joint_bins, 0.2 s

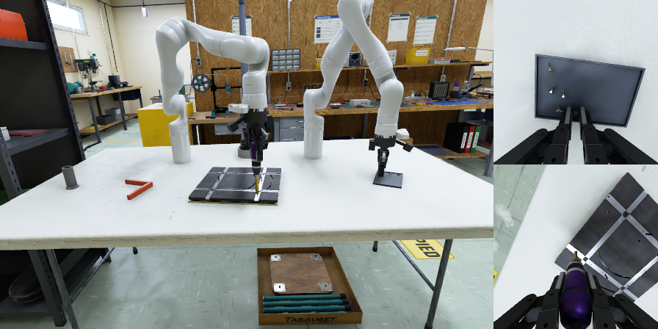R joints 21 52 -43 63 34 77 62, 523 45 173, 0 0 -100, -86 -51 0, 31. L joints -15 37 28 124 -38 28 5, 351 537 32, 0 0 -100, 93 -37 0, 11. Camera 1373 41 430, -94 -3 -33, -2 100 -4

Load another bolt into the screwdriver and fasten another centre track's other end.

128 129 128 129 128 127 128 63 127 129 127 128 127 127 129 33
